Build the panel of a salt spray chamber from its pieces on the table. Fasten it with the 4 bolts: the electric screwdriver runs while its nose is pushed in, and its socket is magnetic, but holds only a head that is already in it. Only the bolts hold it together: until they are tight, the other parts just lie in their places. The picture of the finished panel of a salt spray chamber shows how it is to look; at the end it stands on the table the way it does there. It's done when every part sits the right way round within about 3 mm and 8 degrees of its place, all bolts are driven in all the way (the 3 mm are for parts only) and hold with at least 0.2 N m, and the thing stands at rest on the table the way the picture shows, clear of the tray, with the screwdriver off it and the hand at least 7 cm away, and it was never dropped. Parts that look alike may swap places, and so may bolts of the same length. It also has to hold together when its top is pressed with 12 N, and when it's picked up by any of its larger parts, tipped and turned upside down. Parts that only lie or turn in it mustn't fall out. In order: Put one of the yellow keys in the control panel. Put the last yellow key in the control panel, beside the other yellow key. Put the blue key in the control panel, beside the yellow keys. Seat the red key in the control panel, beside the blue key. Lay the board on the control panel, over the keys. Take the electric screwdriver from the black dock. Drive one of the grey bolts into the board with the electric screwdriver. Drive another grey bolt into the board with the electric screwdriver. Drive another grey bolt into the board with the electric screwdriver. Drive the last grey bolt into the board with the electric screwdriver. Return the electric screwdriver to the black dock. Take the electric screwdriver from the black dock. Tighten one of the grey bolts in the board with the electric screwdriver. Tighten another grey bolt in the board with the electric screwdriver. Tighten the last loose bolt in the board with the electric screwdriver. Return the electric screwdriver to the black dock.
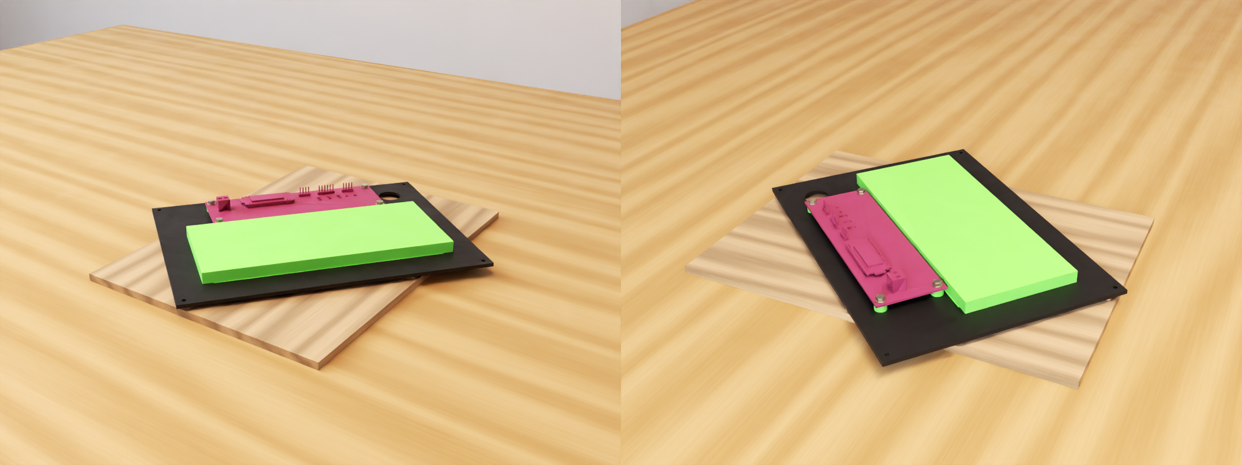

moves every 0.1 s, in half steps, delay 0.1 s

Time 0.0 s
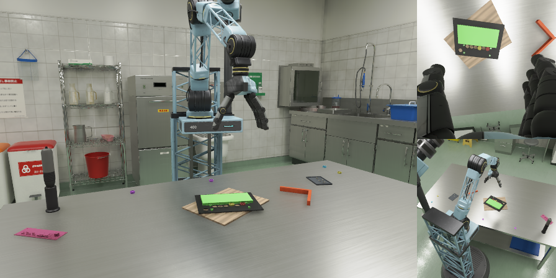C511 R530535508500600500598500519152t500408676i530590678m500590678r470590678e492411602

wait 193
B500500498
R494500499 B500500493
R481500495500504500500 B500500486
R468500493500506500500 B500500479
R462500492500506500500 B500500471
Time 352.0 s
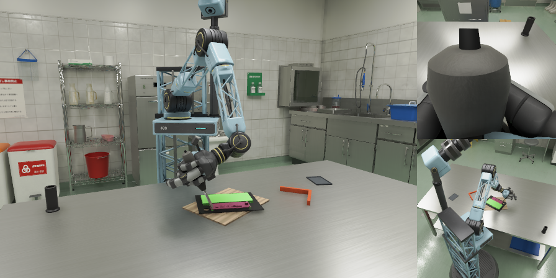C511 R468580476414540467465503594000t500500668i530462565m500482599r470463565e504455557

R491482497
hold
hold
hold
hold
hold
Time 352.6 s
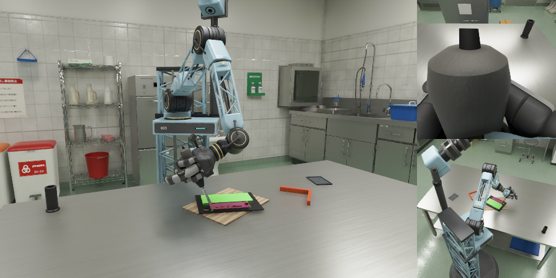C511 R467578476414540467466503594000t500500668i530462565m500482599r470463565e502453557

hold
hold
hold
hold
Rt500517493
hold
hold
hold
hold
hold
hold
Rt500518492
hold
hold
hold
hold
hold
hold
hold
Rt500518491
hold
hold
hold
hold
hold
Rt500517493
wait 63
R496496503
R486484504500502498500
R468470505500506500500
R440462506501510504500
R416462507499514506500
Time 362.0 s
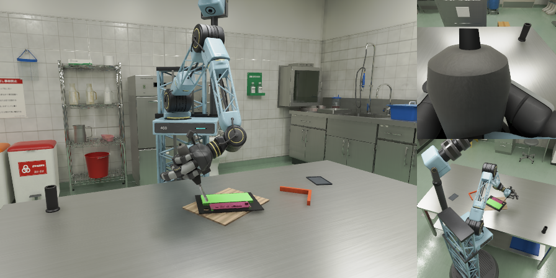C511 R464575476414539469467503594000t500500668i530462565m500482599r470463565e501451558

R402460510499518506500
R401458514499518506500
R403460516499518506500
R402462518499518506500
R400460520499518508500e455486497
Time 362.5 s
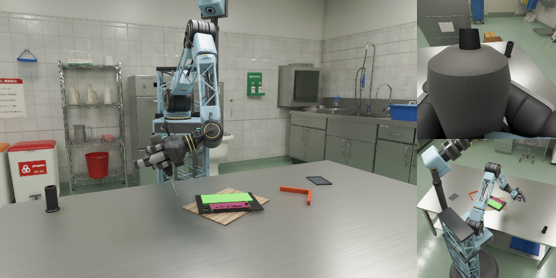C511 R437564480407531483482502598000t500500668i530462565m500482599r470463565e492447557

R396460521499518508500
R398464520499520506500
R402470520501520506500
R402472522501518508500
R403472524499518508500
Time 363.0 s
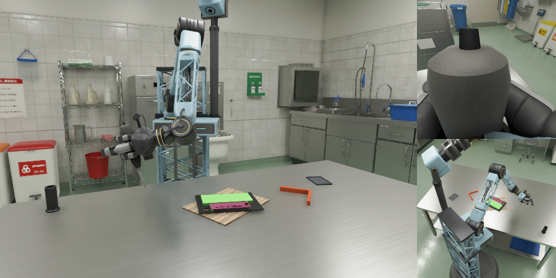C511 R412555485403524497498501600000t500500668i530462565m500482599r470463565e482446555

R401472526499520508500
R401474526501520506500
R399478526501520506500
R397478529501520508500
R398480531501520508500
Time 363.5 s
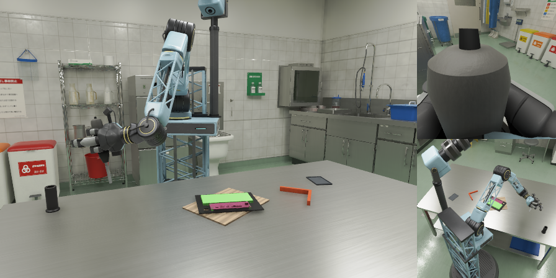C511 R383548492402514517517502599000t500500668i530462565m500482599r470463565e472448552

R400484532501518508500e445514487
R400484532501518506500
R400488532501520506500
R398490535501520508500
R401490538501520508500
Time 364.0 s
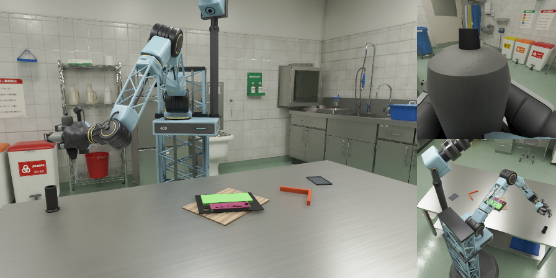C511 R356545501406506535535502594000t500500668i530462565m500482599r470463565e458454547

R403490540501520506500
R414494534501518506500
R445518523501512504500
R475542510
R494560503500500498500
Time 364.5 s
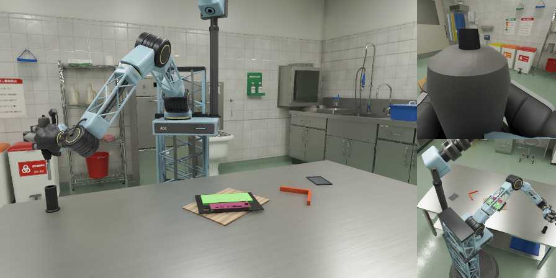C511 R335546509413499549549503587000t500500668i530462565m500482599r470463565e446464542

R500566500
R502568500
R504566501
R502556500e486532490
R500540500
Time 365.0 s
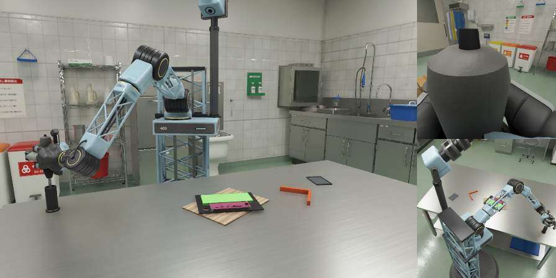C511 R335562509413498549548503587000t500500668i530462565m500482599r470462565e444477536

R498518500
R500506502
hold
hold
hold
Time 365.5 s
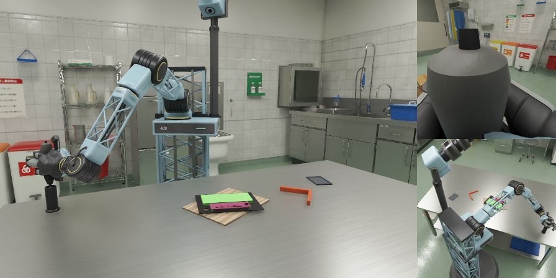C511 R335568509413498548548503588000t500500668i530462565m500482599r470462565e442481535

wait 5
R500504500
R500510500
R500512500
R502510500
R502510500
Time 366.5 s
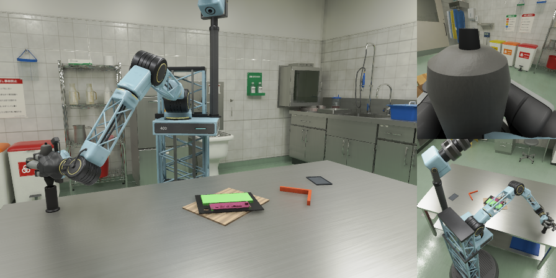C511 R335570509412498548548502588000t500500668i530462565m500482599r470462565e442483535

R500512500
R498512500
R498508502
R500504502
hold
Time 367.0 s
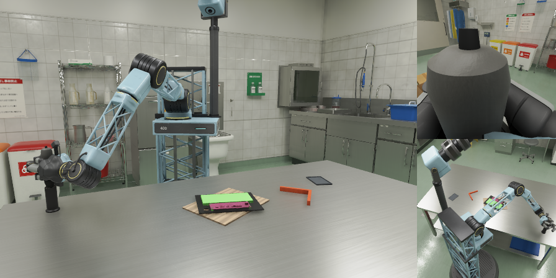C511 R335573509412498548548502588000t500500668i530462565m500482599r470463565e442485534

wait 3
Rt500500501i500517471m500495433r500521464
Rt500480511i500491501m500475461r500495492
Rt500454515i500492559m500470520r500488550
Rt500427507i500541609m500515573r500529604
Rt500437498i500624607m500592584r500607614
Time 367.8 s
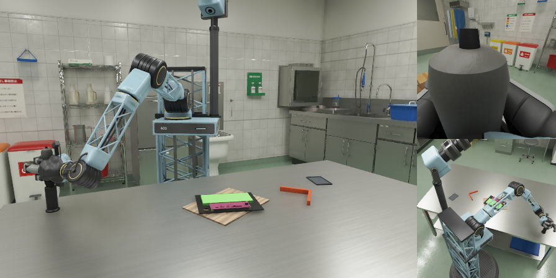C511 R335573509412499548548502588000t500474679i530454575m500477601r470456572e442485534

Rt500459494m500612570r500629576
Rt500475492i500594516r500604523
Rt500484493i500540495m500546494r500550496
R500500500t500496497i500523493m500522493r500528492
R506500497
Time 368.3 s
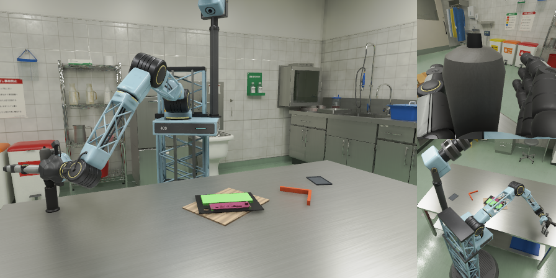C511 R335573509412499548548503588149t500406676i530575683m500578682r470574684e442484534

R520498489t500502501
R541498477t500502501
R560498468
R571498460
R576496457
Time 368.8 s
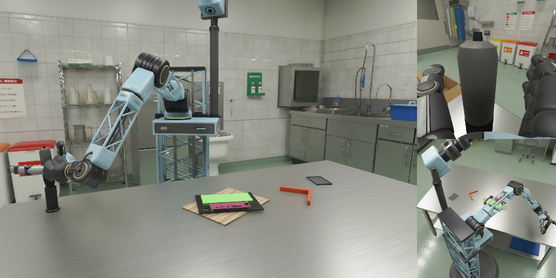C511 R341573506412500548548503588152t500407676i530590678m500590678r470590678e446485534

R576494455
R574490456
R567480461
R554460469
R535448480
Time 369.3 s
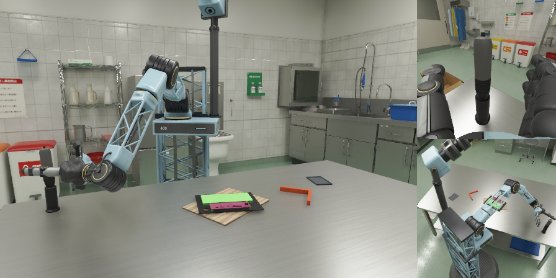C511 R363570494412500548548503588152t500407676i530590678m500590678r470590678e456486533

R521450491
R510466496
hold
R500496500
hold
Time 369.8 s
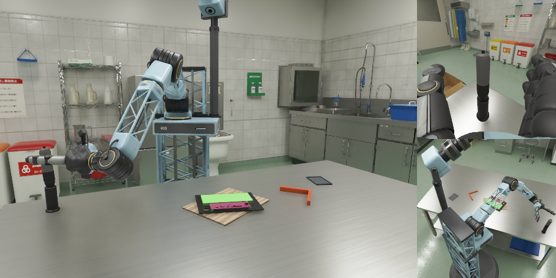C511 R368560491412500548548503588152t500407676i530590678m500590678r470590678e459480535

hold
hold
hold
hold
hold
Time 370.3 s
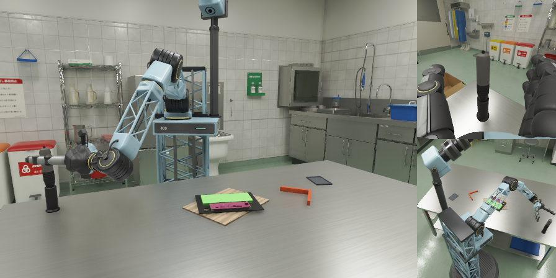C511 R368560491412500548548503588152t500407676i530590678m500590678r470590678e459480535

hold
hold
hold
hold
hold
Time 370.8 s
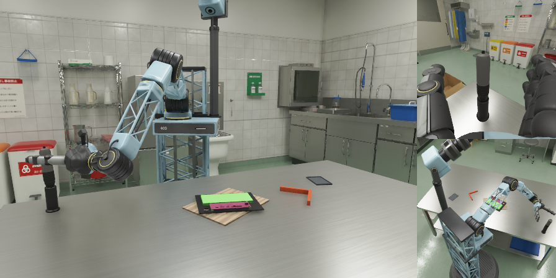C511 R368560491412500548548503588152t500407676i530590678m500590678r470590678e459480535

done
